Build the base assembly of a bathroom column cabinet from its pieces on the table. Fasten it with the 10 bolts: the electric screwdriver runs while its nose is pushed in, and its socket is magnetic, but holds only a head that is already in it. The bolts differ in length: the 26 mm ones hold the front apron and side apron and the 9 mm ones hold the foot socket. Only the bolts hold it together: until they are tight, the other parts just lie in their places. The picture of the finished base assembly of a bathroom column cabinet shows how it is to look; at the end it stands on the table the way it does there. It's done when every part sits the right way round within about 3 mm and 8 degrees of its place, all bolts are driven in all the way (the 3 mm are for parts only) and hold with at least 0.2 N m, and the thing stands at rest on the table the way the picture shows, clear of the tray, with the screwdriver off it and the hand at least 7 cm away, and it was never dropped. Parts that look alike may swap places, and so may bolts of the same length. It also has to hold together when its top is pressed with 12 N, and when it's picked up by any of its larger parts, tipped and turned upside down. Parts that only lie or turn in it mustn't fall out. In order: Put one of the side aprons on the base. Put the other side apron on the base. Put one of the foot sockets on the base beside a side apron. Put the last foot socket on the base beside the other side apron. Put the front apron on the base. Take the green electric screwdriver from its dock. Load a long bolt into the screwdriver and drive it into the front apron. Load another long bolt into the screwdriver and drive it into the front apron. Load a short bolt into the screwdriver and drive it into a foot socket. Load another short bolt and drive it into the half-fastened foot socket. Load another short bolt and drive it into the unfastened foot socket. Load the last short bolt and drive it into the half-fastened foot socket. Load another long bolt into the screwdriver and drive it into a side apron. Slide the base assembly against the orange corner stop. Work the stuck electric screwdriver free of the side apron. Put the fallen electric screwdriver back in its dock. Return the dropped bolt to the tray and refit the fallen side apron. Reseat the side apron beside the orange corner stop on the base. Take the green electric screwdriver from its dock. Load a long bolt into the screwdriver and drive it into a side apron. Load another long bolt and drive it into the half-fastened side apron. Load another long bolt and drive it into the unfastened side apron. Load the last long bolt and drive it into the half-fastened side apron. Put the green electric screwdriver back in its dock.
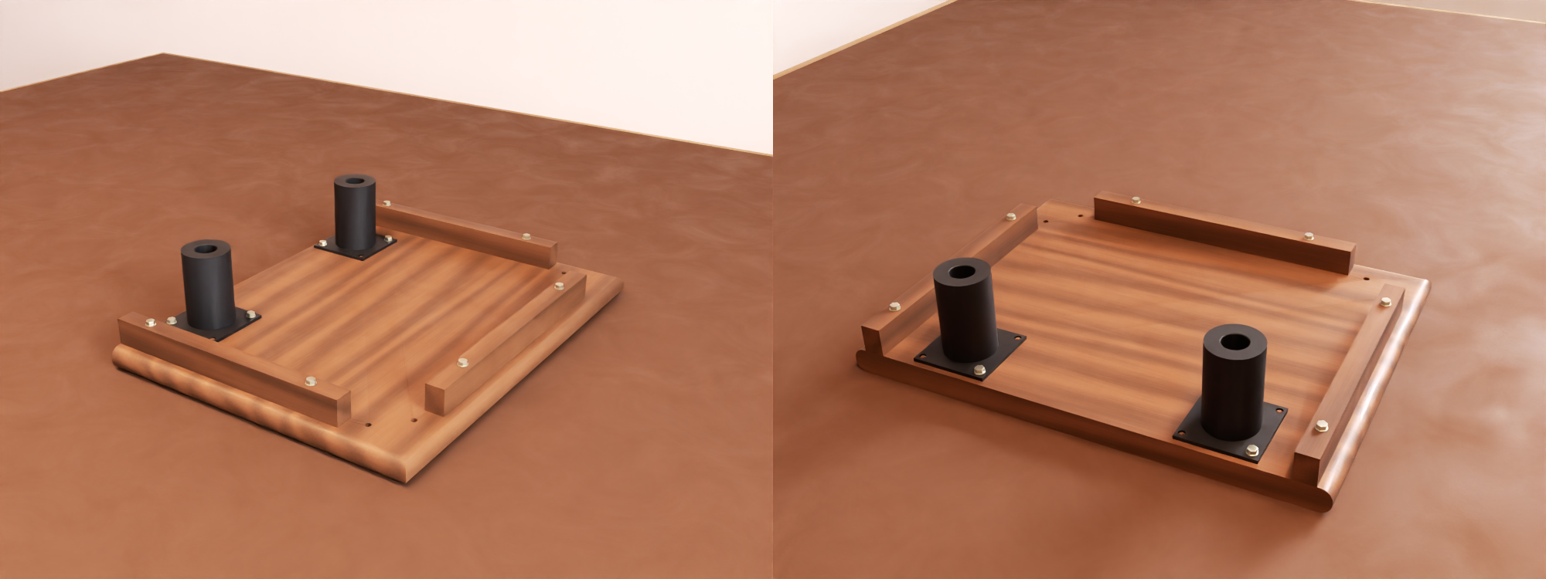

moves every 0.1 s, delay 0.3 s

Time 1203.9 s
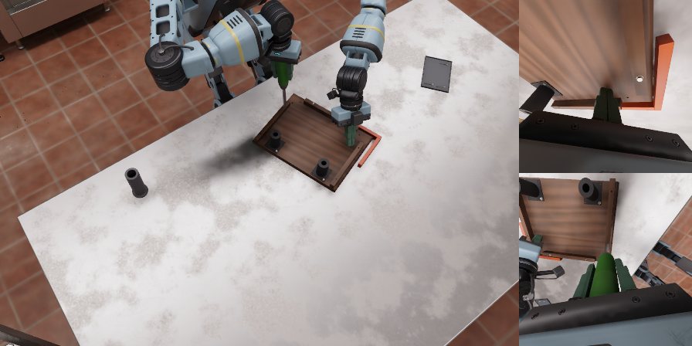C561 R521757474513599496406514531035e445714443 L575795438510588453593509536000e587717532

R498503499
R498502499
R498502499
R498501499
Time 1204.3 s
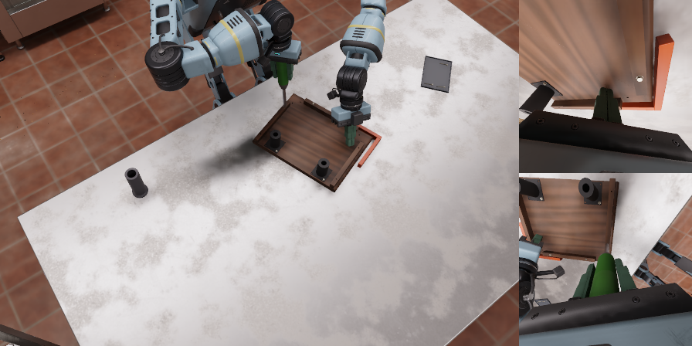C561 R521757474513599496406514531035e445713443 L575795438510588453593509536000e587717532

R498500499
hold
hold
R498500499
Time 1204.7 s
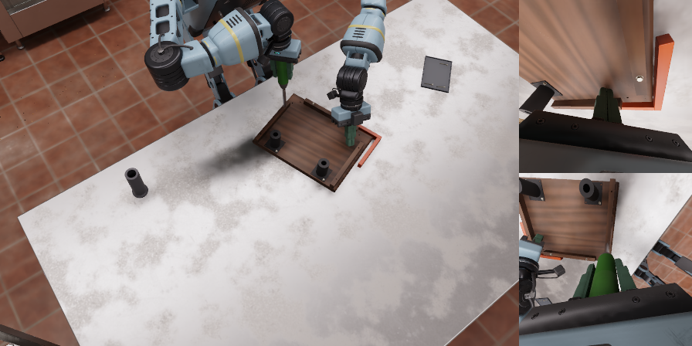C561 R521756474513599496406514531035e445713443 L575795438509588453593509536000e587717532

hold
hold
hold
hold
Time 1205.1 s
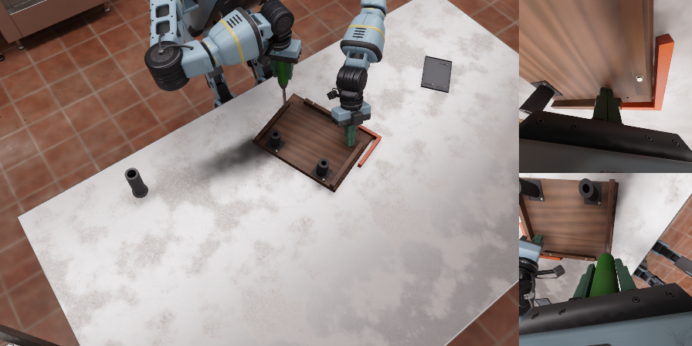C561 R521756474513599496406513531034e445713443 L575795438509588453593509536000e587717532

hold
hold
hold
hold
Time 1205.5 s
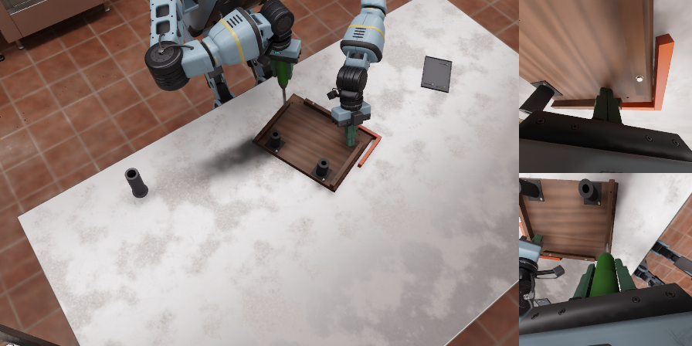C561 R521756474513599496406513531034e445713443 L575795438509588453593509536000e587717532

hold
hold
hold
R498500499
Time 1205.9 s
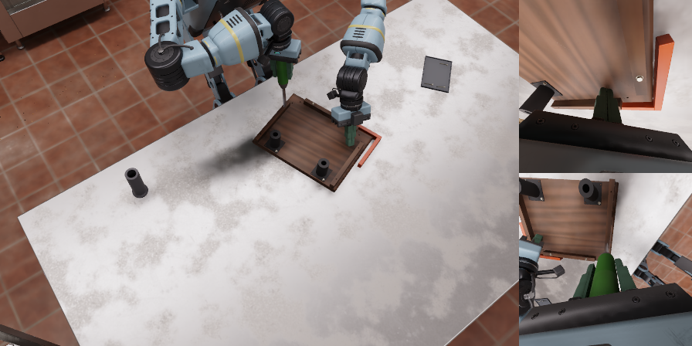C561 R521756474513599496406513531034e445713443 L575795438509588453593509536000e587717532

hold
hold
hold
hold
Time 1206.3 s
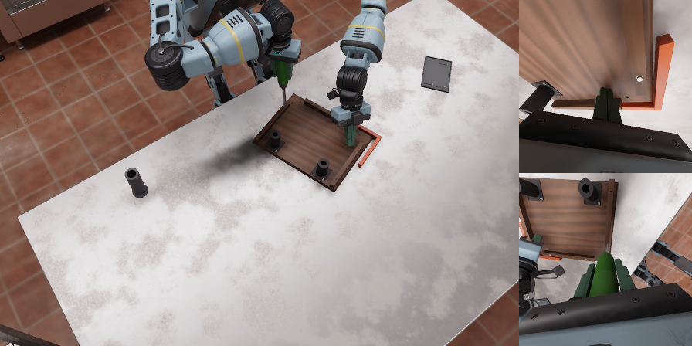C561 R521756474512599496406513531034e445713443 L575795438509588453593509536000e587717532

hold
hold
hold
hold
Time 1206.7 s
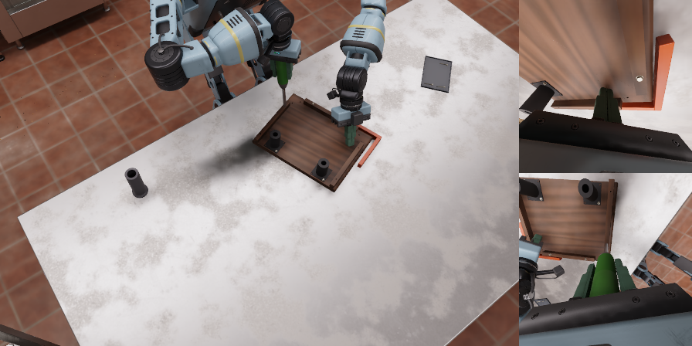C561 R521756474512599496406513531034e445713443 L575795438509588453593509536000e587717532

hold
hold
hold
hold
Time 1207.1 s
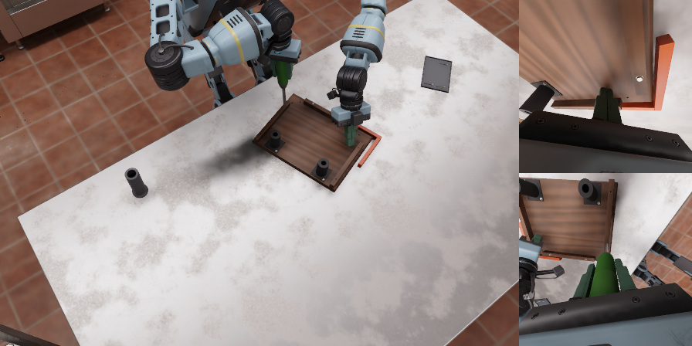C561 R521756474512599496406513531034e445713443 L575795438509588453593509536000e587717532

hold
hold
hold
hold
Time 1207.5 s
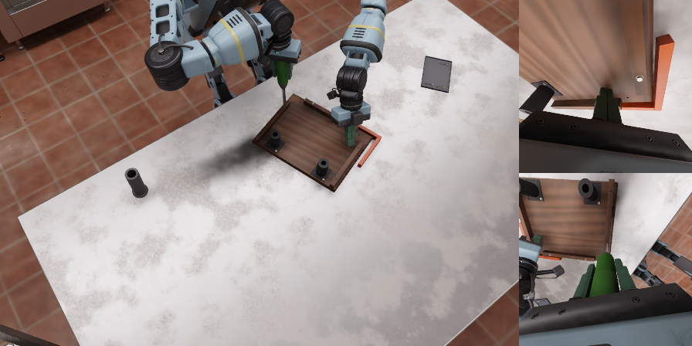C561 R521756474512599496406513531034e445713443 L575795438509588453593509536000e587717532

hold
hold
hold
hold
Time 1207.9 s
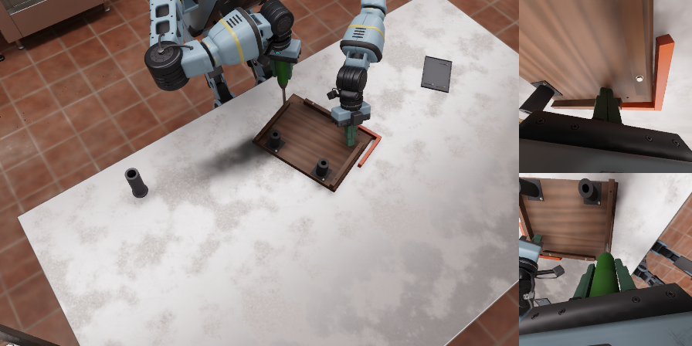C561 R520756474512599496406513531034e445713443 L575795438509588453593509536000e587717532

hold
hold
hold
hold
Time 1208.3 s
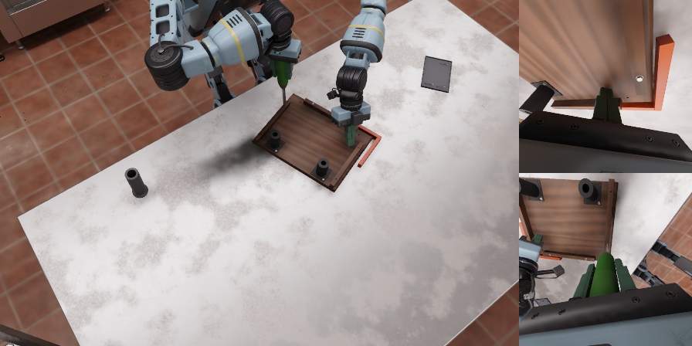C561 R520756474512599496406513531034e445713443 L575795438509588453593509536000e587717532

hold
hold
hold
hold
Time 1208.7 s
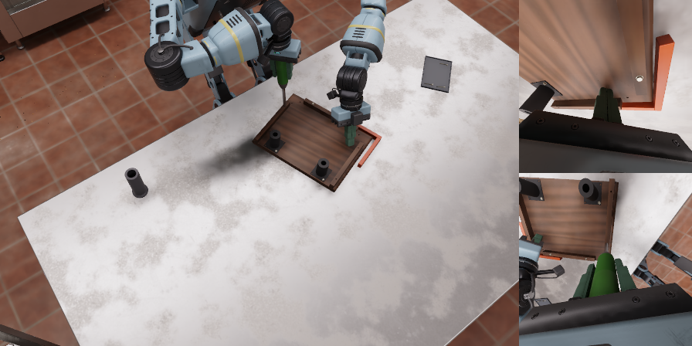C561 R520756474513599496406513531034e445713443 L575795438509588453593509536000e587717532

hold
hold
hold
hold
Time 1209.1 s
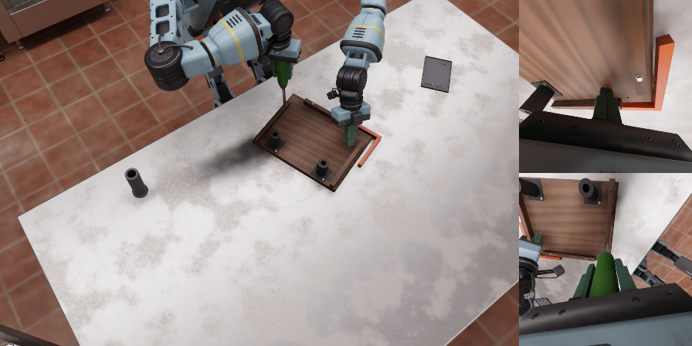C561 R520756474513599496406513531034e445713443 L575795438509588453593509536000e587717532

hold
hold
hold
hold
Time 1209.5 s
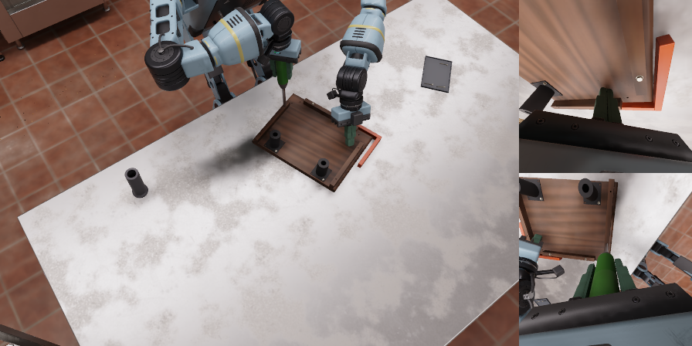C561 R520756474512599496406513531034e445713443 L575795438509588453593509536000e587717532

hold
hold
hold
hold
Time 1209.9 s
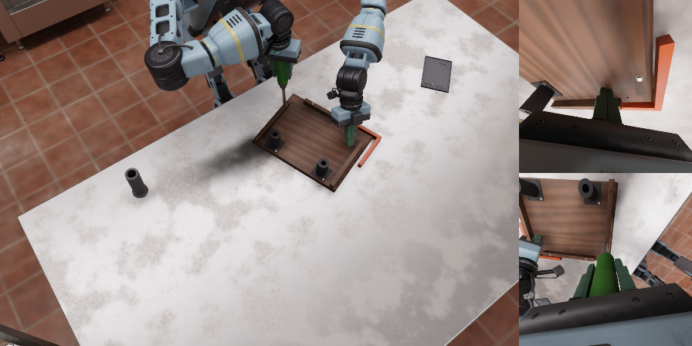C561 R520756474512599496406513531034e445713443 L575795438509588453593509536000e587717532

hold
hold
hold
hold
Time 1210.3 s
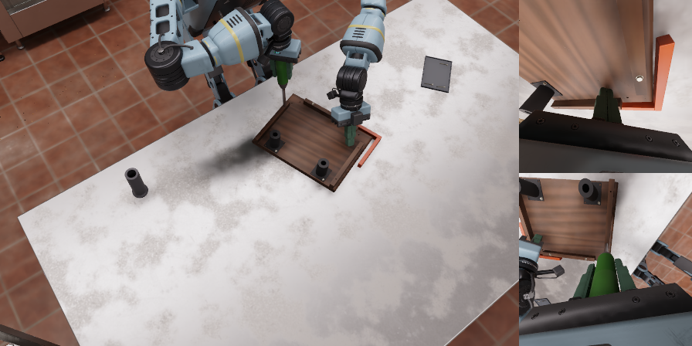C561 R520756474512599496406513531034e445713443 L575795438509588453593509536000e587717532

hold
hold
R499501499
R499500499
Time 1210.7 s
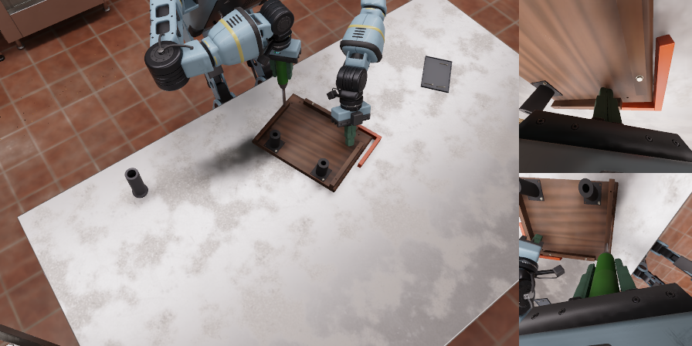C561 R520756474513599496406513531034e445713443 L575795438509588453593509536000e587717532

hold
hold
hold
hold
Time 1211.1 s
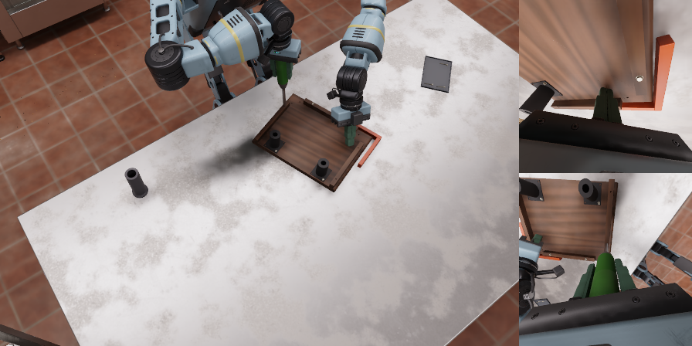C561 R520756474512599496406513531034e445713443 L575795438509588453593509536000e587717532

hold
hold
hold
hold
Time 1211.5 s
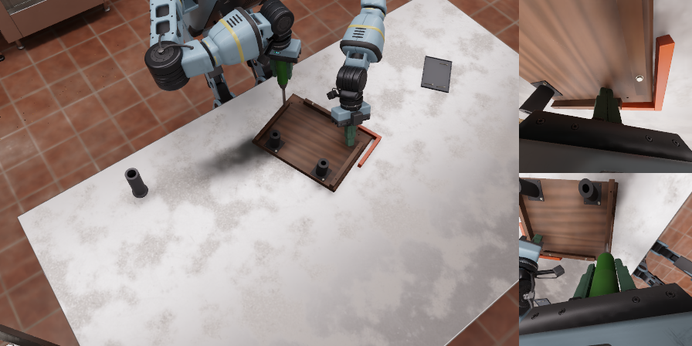C561 R520756474512599496406513531034e445713443 L575795438509588453593509536000e587717532

hold
hold
hold
hold
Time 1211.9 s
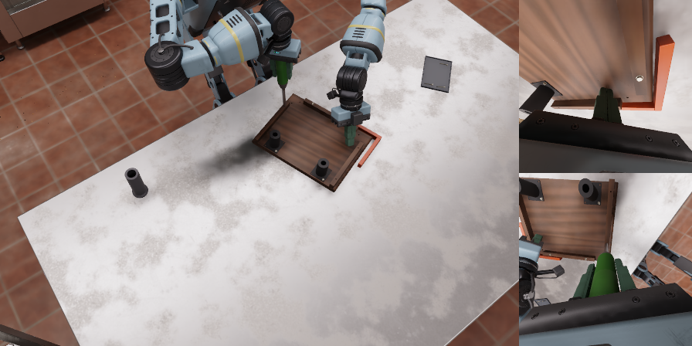C561 R520756474512599496406513531034e445713443 L575795438509588453593509536000e587717532

hold
hold
hold
hold
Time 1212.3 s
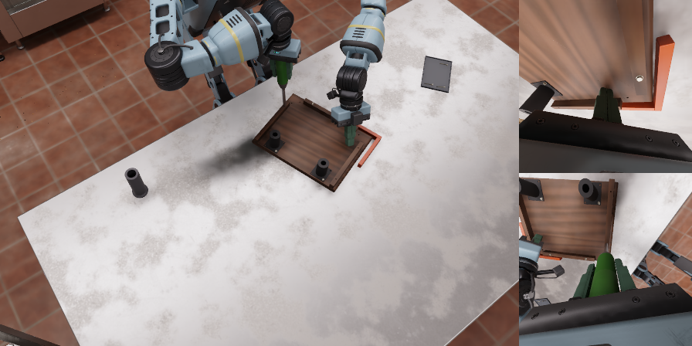C561 R520756474512599496406513531034e445713443 L575795438509588453593509536000e587717532

R499501498
R499500498
hold
hold
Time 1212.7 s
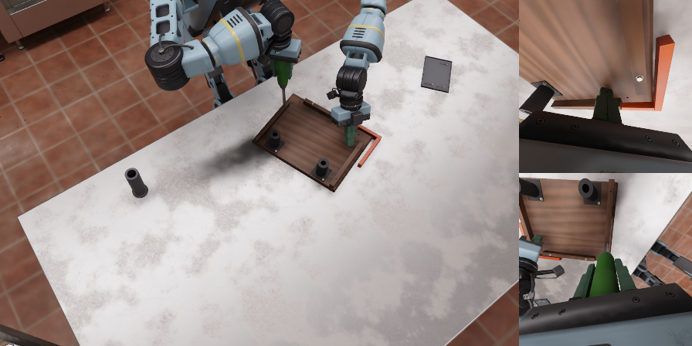C561 R520756474512599496406513531034e445713443 L575795438509588453593509536000e587717532

hold
hold
hold
hold
